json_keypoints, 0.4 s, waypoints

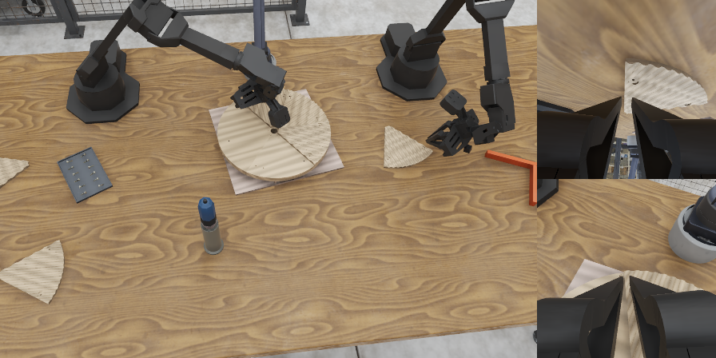R 163 -59 838, -54 -34 -77, -55 83 1, 6. L 340 428 806, -46 -43 -77, 69 -73 0, 10. Camera 1031 -111 1744, -54 8 -84, 11 99 2
{"right": {"points": [227.0, -17.2, 930.7, 170.1, -69.6, 838.0, 155.5, -47.6, 838.4]}, "left": {"points": [395.8, 480.6, 898.4, 350.8, 417.5, 805.6, 330.0, 439.5, 805.6]}}

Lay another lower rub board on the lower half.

{"right": {"points": [228.2, -23.7, 932.8, 171.9, -77.5, 840.2, 155.2, -52.1, 840.6]}, "left": {"points": [395.7, 480.7, 898.4, 350.8, 417.5, 805.6, 330.0, 439.5, 805.6]}}
